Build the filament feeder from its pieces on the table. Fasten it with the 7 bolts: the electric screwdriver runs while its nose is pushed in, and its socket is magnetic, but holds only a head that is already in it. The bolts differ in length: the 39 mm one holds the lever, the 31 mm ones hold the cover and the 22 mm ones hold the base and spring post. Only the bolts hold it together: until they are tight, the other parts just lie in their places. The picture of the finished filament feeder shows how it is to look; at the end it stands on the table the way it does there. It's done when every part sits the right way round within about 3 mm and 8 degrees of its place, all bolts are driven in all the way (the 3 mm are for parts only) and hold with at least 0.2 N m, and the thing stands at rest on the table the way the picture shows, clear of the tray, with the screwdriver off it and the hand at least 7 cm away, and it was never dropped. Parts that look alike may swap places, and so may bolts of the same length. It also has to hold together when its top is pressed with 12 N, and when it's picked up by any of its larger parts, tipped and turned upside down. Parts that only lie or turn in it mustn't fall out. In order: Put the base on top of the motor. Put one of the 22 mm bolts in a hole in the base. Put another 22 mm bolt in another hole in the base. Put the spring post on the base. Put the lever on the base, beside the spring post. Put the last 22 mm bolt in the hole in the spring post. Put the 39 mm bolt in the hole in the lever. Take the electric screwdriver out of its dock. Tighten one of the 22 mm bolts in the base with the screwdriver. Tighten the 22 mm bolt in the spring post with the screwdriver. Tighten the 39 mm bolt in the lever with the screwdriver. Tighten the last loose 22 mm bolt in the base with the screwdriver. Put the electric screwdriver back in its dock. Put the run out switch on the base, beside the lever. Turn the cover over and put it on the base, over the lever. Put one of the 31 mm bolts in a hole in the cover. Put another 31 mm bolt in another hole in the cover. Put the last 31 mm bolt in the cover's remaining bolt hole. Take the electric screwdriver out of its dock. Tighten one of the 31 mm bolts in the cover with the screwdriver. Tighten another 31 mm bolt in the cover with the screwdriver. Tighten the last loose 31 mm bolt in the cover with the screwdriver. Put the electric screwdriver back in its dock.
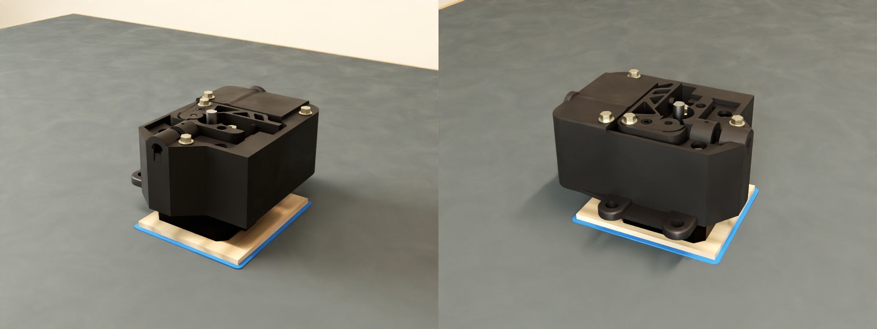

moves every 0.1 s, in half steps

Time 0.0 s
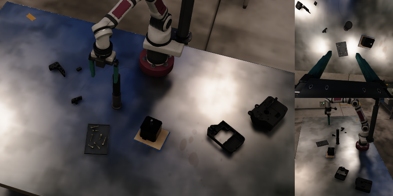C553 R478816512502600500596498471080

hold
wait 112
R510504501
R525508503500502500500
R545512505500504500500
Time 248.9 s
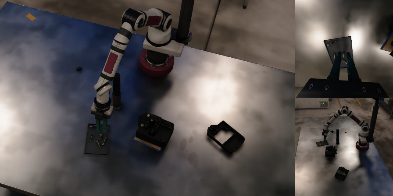C553 R474884495497599484596498472016

R498504498500502500500
R498508498
R500514498
R500516498
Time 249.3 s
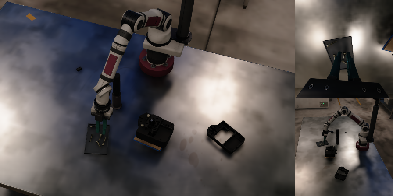C553 R474886495497599484596498471016

R498516496
R498516496
R500514498
R500510500
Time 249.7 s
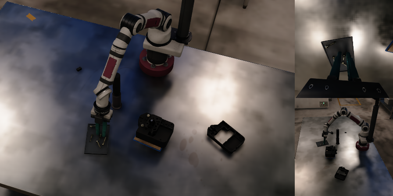C553 R473889494497599484596498471016

hold
hold
R500500498498500500484
hold
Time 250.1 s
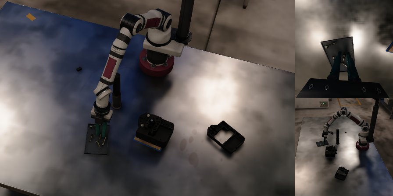C553 R473889494497598483596498471014

R500500500
hold
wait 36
R500496500
R500490500
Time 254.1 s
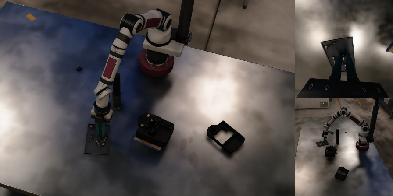C553 R473889494497598483596498471011

R506476501501504496500
R512462501501506490500
R524446499502512480500
R536436498505518471500
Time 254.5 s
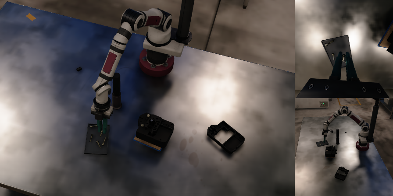C553 R476881494503599483594491466011

R548432496507522461500
R558434497510526452500
R564438496514530450500
R566446498520530449500
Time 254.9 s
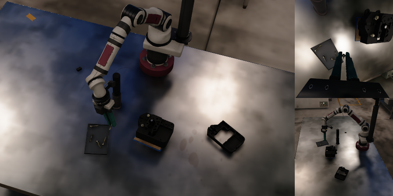C553 R488867494530595488579468447011

R566454500524528449500
R564460498528526450500
R562466498532524452500
R563470500537522455500
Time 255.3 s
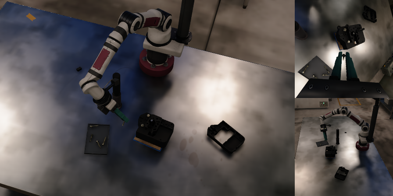C553 R502859495559581498553459426011

R563476500541520457500
R561482501543518458500
R559488501546516462500
R559494501548512464500
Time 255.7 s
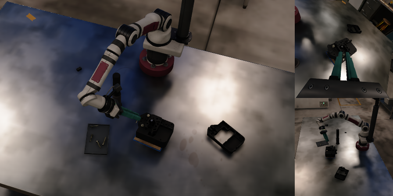C553 R515854495580559511532474409011

R552506500546510468500
R546518498545508472500
R536526500536504478500
R526528499524502485500
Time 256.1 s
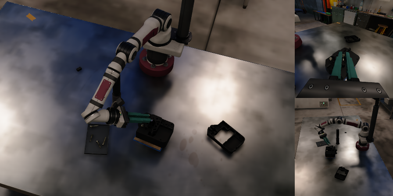C553 R525857496590537523525499403011

R514524500513502492500
R504516501
R500508500
R500504500500500500500
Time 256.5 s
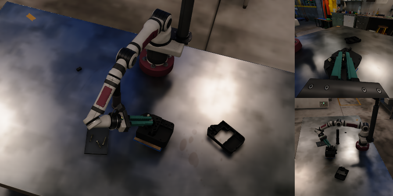C553 R527861496592532524524504403011

hold
hold
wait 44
R498502498
R498506498
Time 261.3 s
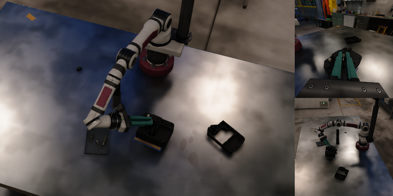C553 R527861496592532524524504403011

R498508498
R500508498
R502506500
R504504500
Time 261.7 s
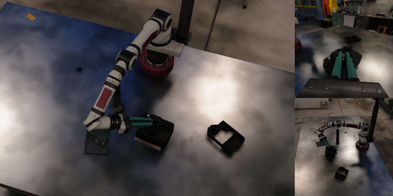C553 R527863496592532524524504403011

R502504500
hold
R500502500
R502502500
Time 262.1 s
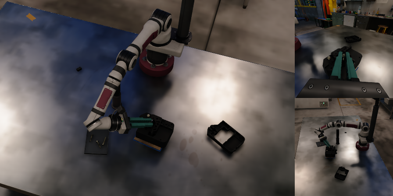C553 R527863496592532524524504403011

hold
hold
R500502500
hold
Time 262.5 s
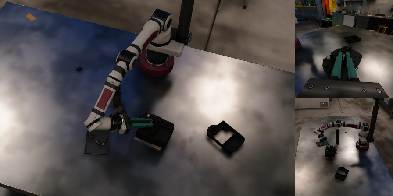C553 R528863496592532524524504403011

R500502500
hold
hold
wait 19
R500500500500500498500
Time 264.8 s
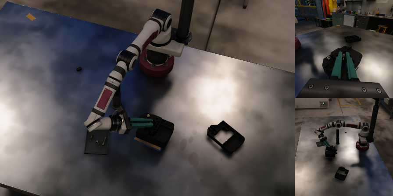C553 R528864496592532524524504403011

R500502500
R498502502498500496500
R498502502
R500504500500498498500
